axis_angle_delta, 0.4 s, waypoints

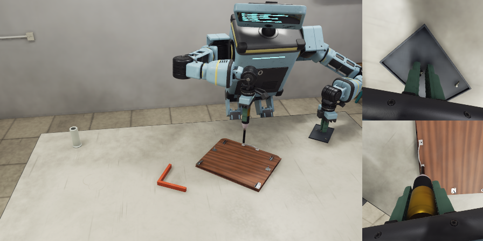R 462 -182 181, 1 0 -100, 86 -50 0, 35. L 375 262 17, 0 0 -100, 100 2 0, 11. Base. Camera 1791 -573 995, -85 6 -52, 8 100 -3

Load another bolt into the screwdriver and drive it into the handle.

right position: 0.0 0.0 0.1; gripper: 2.5
left position: 0.0 0.0 -0.2; rotation: -0.28 -0.94 -0.20 0.1; gripper: 0.0
base: 0.0 0.0 0.0
